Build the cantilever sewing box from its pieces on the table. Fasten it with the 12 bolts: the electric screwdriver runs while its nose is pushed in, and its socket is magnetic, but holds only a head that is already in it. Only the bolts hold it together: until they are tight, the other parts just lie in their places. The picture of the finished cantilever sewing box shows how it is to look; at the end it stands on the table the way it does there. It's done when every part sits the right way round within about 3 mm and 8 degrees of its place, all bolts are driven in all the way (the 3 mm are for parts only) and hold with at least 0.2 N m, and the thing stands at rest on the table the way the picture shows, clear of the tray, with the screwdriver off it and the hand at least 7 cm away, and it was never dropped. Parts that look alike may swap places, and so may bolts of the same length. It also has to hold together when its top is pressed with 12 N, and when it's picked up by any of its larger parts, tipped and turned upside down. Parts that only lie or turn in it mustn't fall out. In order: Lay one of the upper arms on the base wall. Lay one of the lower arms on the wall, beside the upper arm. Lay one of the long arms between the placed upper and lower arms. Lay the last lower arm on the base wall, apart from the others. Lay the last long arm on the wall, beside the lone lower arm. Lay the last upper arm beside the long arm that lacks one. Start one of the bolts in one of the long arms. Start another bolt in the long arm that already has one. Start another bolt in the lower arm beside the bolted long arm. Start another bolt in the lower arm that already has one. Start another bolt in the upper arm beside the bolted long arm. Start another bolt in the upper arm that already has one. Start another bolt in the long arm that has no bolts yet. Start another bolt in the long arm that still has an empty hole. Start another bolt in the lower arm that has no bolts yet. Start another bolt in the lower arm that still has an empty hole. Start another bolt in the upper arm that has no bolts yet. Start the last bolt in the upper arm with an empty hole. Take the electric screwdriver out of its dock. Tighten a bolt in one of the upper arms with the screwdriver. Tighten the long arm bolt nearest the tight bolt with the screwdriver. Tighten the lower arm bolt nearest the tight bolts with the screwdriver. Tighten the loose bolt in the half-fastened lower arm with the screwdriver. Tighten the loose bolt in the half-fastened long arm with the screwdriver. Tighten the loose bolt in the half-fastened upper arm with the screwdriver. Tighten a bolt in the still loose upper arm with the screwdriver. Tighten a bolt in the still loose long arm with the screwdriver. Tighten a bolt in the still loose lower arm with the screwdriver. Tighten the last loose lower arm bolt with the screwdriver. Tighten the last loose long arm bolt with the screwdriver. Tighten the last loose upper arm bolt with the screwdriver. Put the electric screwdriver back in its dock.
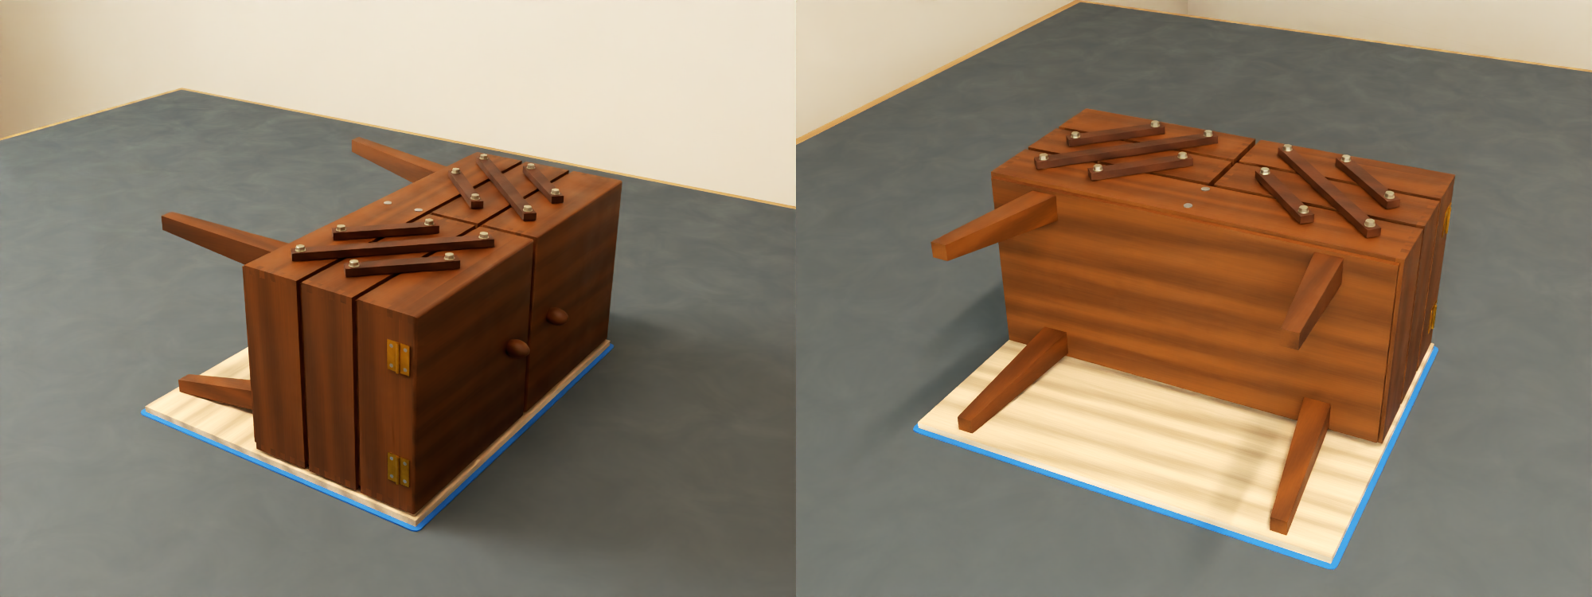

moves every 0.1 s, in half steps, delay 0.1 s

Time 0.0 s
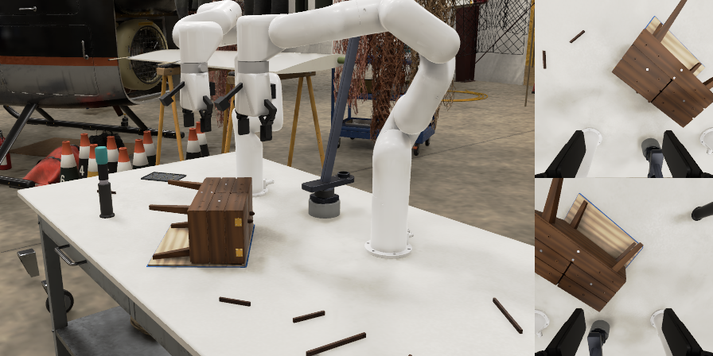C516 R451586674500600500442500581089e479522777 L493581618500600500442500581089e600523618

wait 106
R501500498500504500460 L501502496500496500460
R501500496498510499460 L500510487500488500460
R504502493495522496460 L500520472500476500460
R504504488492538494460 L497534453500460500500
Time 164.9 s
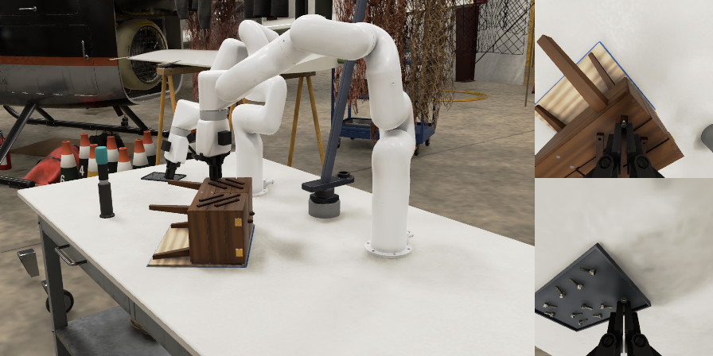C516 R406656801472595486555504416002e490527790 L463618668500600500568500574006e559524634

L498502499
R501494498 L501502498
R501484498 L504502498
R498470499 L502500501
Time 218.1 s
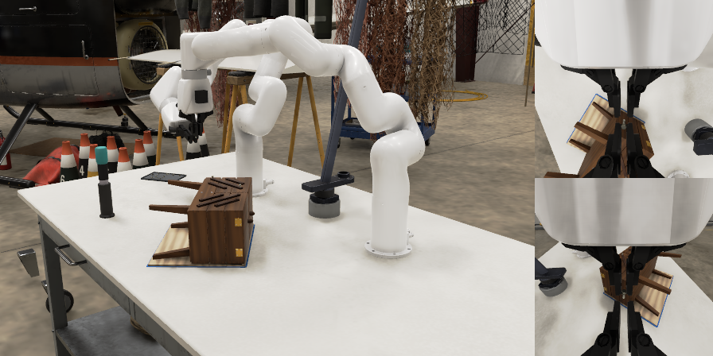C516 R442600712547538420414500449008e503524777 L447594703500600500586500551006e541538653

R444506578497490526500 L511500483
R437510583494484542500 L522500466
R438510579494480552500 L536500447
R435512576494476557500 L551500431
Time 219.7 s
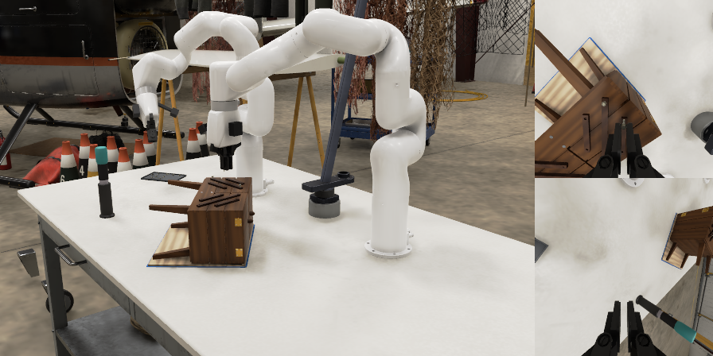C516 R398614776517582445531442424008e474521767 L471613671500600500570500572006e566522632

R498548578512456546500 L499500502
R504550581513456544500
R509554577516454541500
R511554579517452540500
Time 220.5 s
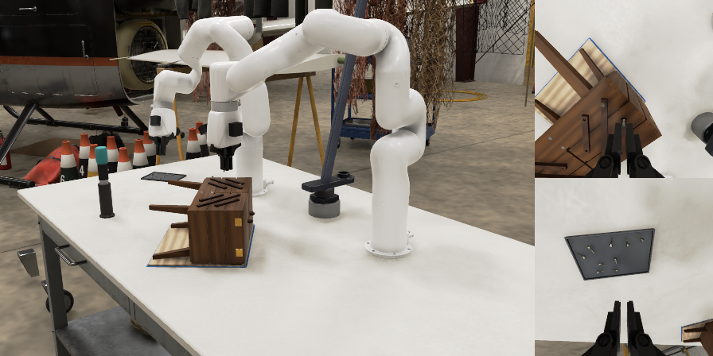C516 R399636809493594466592493462008e466523766 L471613671500600500570500572006e566522633

R504556524508486512500
R499546507505496504500e456516490
R501528498
R501514498502500501500
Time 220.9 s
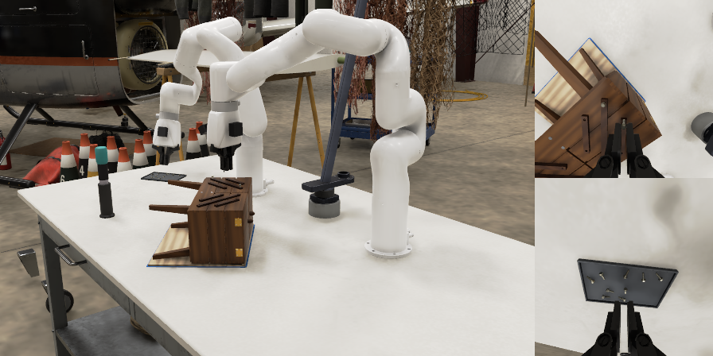C516 R400647816488595470597504475008e456526765 L471613671500600500570500572006e566522633

hold
hold
hold
R500500500
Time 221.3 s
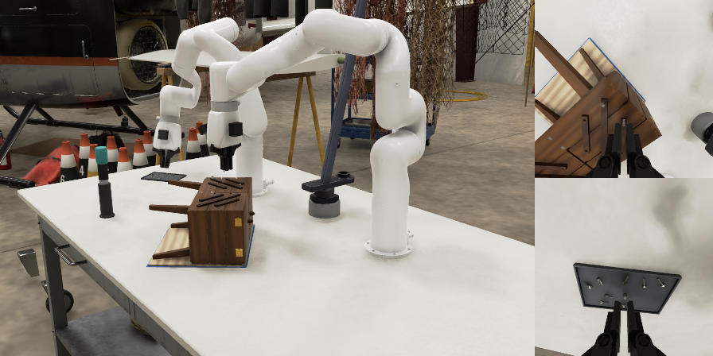C516 R400649815488595471597505475008e455526764 L471613671500600500570500572006e566522633

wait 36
R500502497497500500500 L503500497
R498506490494500501500 L508504491
R495512483493498502500 L513508487
R494516479490498502500 L514510486
R494516479489498504500 L512510489
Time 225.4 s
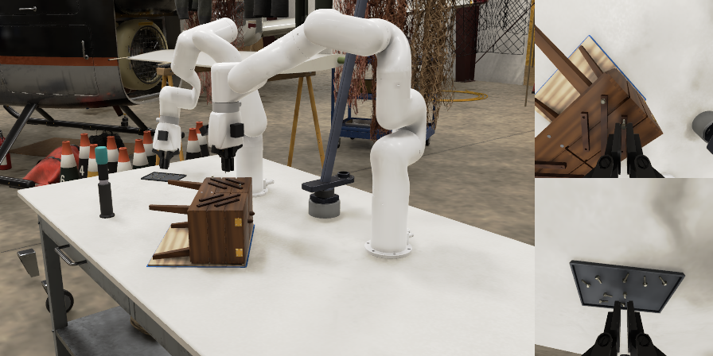C516 R400650814487594468597505475008e453527764 L472614669500600500570500572006e568521632

R495514481489498504500 L506510492
R497514482490498502500 L503510497
R500512487 L498508499
R498508493497500500500 L499506502
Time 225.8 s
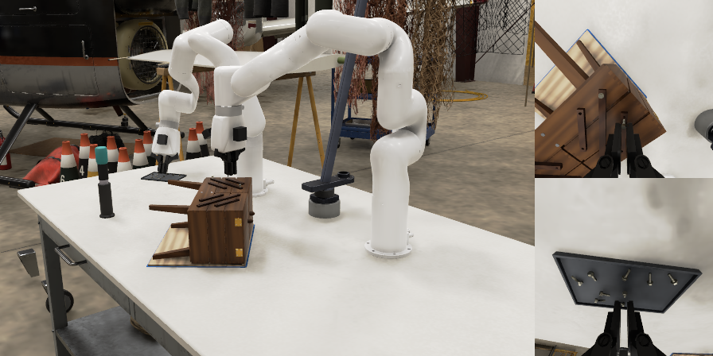C516 R399653810486591461597505476008e450529765 L474616668500600500570500572006e569521631

R501508498 L499504502
R502508501 L497502503
R500506500
R500506500
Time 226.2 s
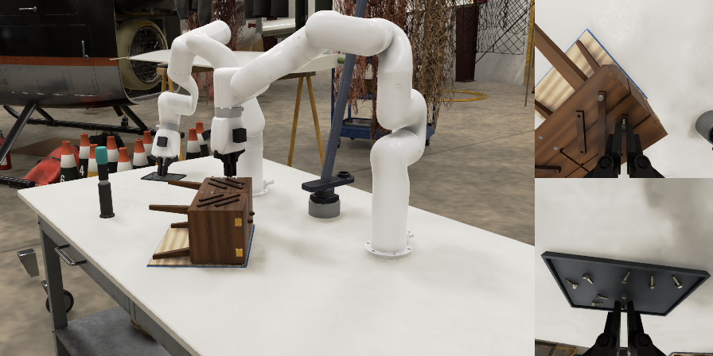C516 R399655809486590460597504476008e448530765 L474617668500600500570500572006e568521631

R498504499 L500498497
R500504500 L503500497
R500502500 L504500498
hold
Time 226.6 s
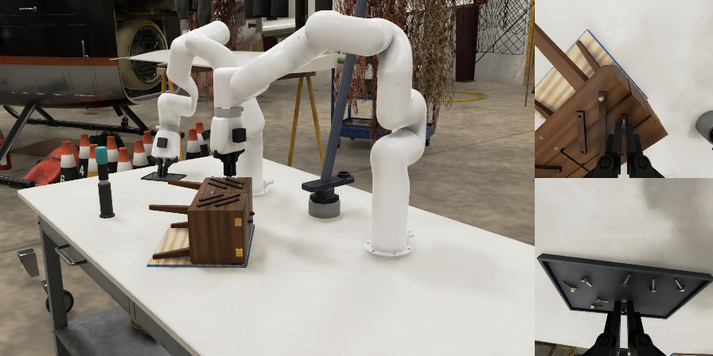C516 R398656809486590460597504476008e447530766 L474617668500600500570500572006e568521631

L500500503
hold
L499502502
L501504498
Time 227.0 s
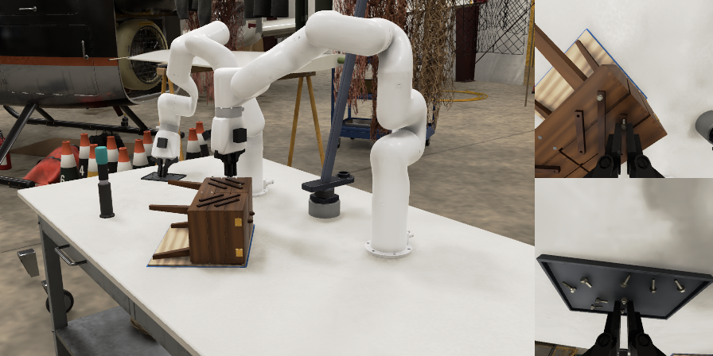C516 R398656809486590460597504476008e447530766 L474617668500600500570500572006e568521631

hold
L501504498
hold
hold
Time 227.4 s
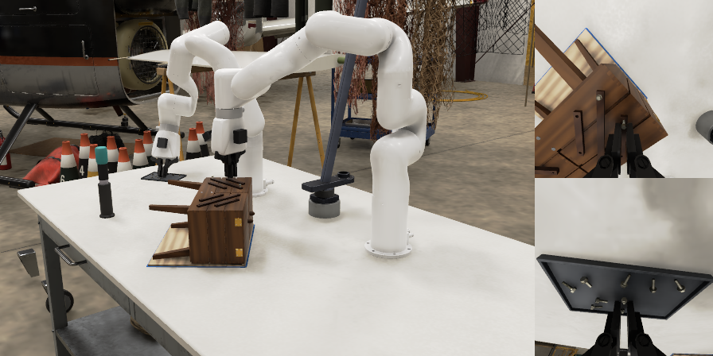C516 R398656809486590460597504476008e447530766 L474617668500600500570500572006e568521631

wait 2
R500500500500500500492
hold
L500502500
hold
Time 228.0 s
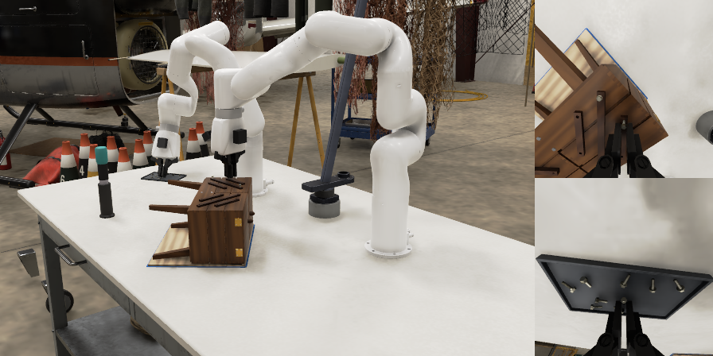C516 R399656809486590460597504476003e447530766 L474617668500600500570500572006e568521631

L502504501
L500504503
L497504503
L497500500
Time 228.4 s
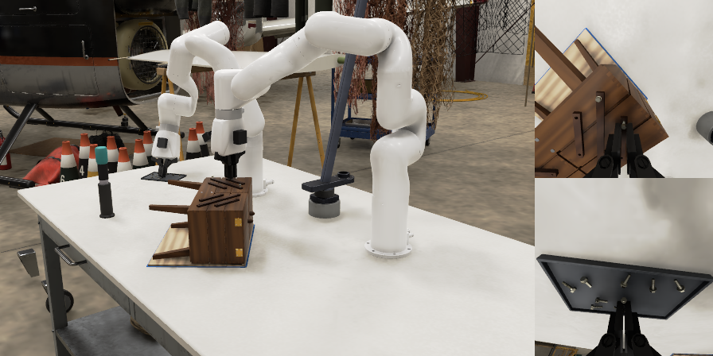C516 R399656809486590460597504476002e447530766 L474618668500600500570500572006e568521631

L500498497
L503500497
L503502500
hold
